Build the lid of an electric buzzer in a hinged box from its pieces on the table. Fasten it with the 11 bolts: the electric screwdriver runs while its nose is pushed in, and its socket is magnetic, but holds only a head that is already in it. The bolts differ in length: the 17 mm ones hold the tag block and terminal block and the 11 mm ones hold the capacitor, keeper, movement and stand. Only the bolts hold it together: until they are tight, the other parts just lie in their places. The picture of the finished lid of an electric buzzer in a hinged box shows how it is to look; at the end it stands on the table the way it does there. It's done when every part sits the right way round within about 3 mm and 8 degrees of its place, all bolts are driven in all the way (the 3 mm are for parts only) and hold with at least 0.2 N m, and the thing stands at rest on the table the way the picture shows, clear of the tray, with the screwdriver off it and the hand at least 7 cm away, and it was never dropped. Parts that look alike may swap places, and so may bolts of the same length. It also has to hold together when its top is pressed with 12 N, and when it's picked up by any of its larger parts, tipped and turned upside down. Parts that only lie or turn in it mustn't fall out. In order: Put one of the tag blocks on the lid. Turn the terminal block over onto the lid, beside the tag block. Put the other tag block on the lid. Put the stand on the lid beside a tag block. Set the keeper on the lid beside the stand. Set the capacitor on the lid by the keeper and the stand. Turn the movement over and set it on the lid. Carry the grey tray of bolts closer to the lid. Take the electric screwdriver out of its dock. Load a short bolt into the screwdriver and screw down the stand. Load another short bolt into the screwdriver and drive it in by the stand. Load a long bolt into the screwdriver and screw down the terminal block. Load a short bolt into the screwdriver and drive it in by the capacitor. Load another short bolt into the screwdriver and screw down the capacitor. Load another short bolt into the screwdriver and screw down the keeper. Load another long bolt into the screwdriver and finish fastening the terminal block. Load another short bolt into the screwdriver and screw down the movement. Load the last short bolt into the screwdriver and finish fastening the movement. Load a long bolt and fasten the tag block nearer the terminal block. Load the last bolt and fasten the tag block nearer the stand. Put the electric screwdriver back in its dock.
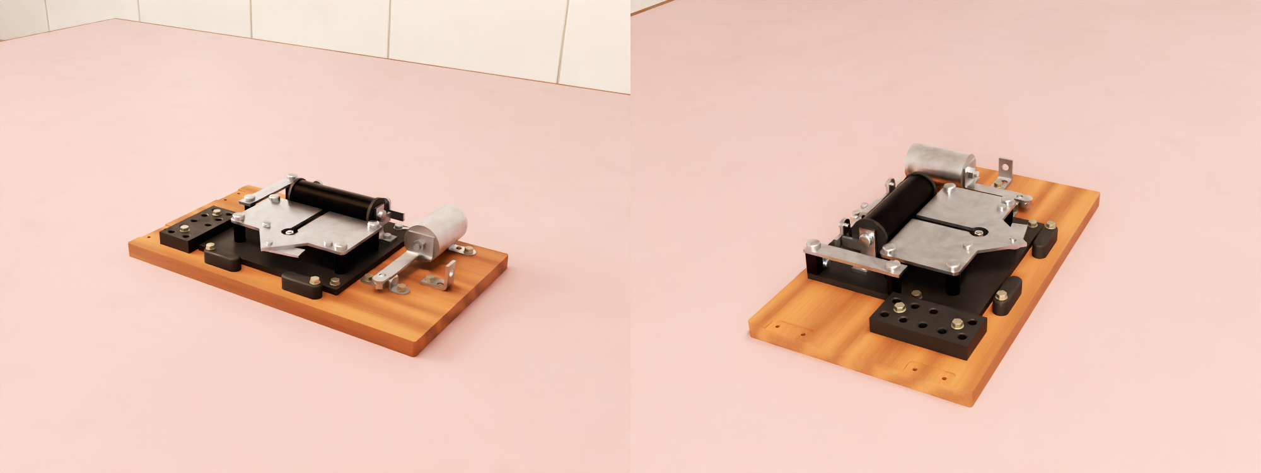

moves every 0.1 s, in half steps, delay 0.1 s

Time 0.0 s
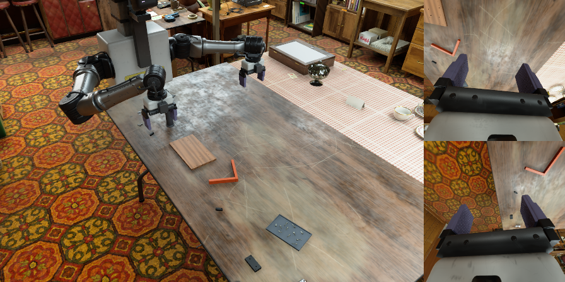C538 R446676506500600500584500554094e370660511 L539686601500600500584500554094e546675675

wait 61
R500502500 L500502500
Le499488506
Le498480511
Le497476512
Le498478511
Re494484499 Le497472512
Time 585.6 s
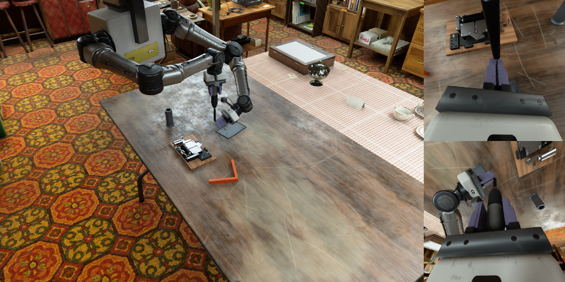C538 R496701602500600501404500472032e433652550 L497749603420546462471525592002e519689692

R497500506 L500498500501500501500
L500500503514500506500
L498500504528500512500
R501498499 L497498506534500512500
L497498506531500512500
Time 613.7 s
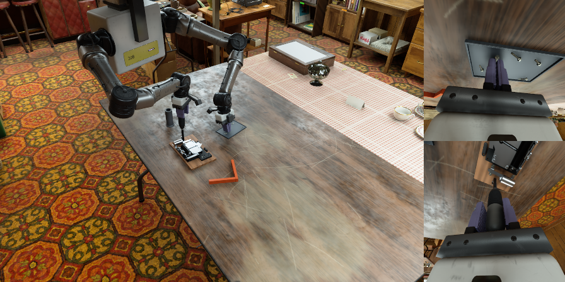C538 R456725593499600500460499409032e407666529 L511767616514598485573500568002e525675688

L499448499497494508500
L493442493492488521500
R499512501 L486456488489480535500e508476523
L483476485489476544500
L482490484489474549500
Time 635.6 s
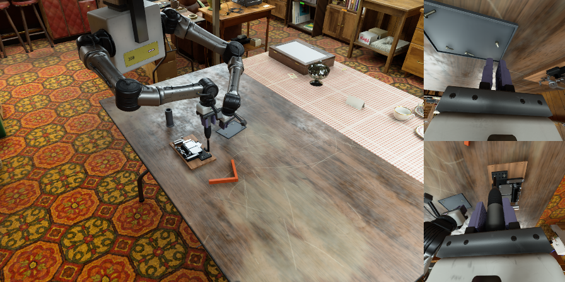C538 R489717562499600501421500439032e413660531 L505759614479596520431500428010e521684680

L501514499500500500500
hold
L500500500
hold
hold
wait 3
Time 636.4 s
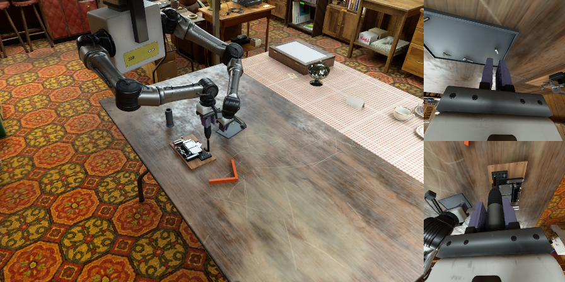C538 R489717562499600501421500439032e413660531 L505762614479596520431500428010e519686679

hold
hold
hold
hold
hold
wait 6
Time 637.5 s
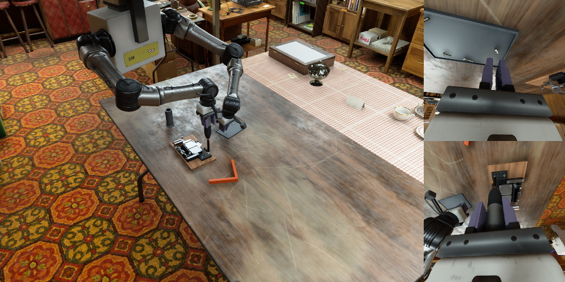C538 R489717562499600501421500439032e413660531 L505762614479596520431500428010e519686679

hold
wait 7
R499500501
R497504500
R497506500
R500506500
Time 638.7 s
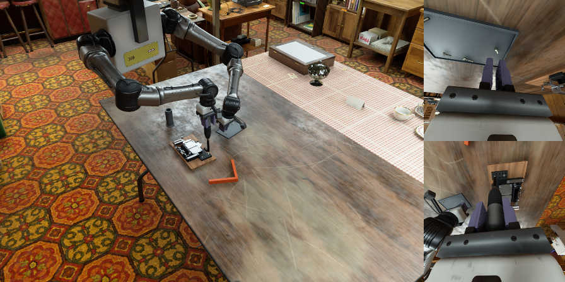C538 R488718562499600501421500439032e413660531 L505762614479596520431500428010e519686679

R501506501
R500508500
R500508500
R500508500
R500508500
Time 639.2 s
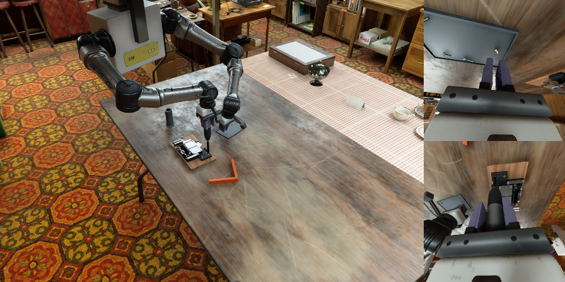C538 R488720562499600501421500439032e413661532 L505762614479596520431500428010e519686679

hold
R500498500
hold
hold
hold
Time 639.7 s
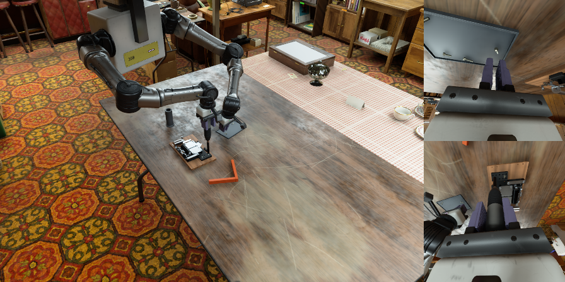C538 R488720562499600501421500439032e413661532 L505762614479596520431500428010e519686679

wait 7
R499500496
hold
R499500496
R500500500
R500500506
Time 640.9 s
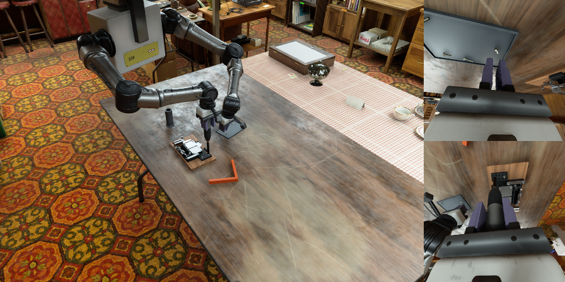C538 R488720561499600501421500439032e412662532 L505762614479596520431500428010e519686679

R500500511
hold
hold
R503500497
R504500496
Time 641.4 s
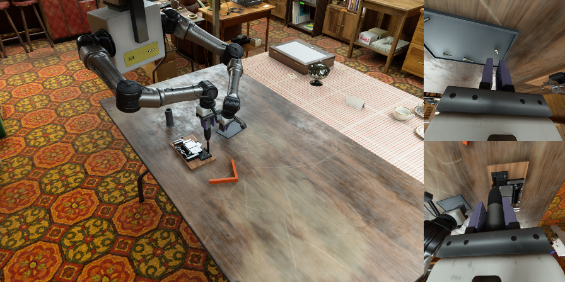C538 R488720563499600500421499439032e413661532 L505762614479596520431500428010e519686679

R504500496
R501500499
R494500500
R490500501
R492500500
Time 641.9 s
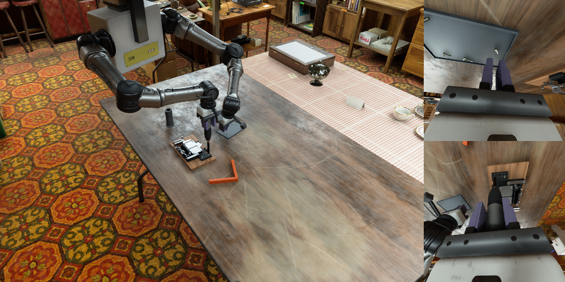C538 R488720562499600501421499439032e413662532 L505762614479596520431500428010e519686679

R497500500
R503500500
R506500500
hold
hold
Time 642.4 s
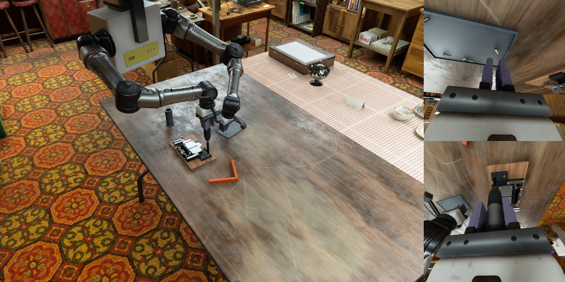C538 R488720562499600501421500439032e413662532 L505762614479596520431500428010e519686679

hold
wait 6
R501500501
R504500504
hold
hold
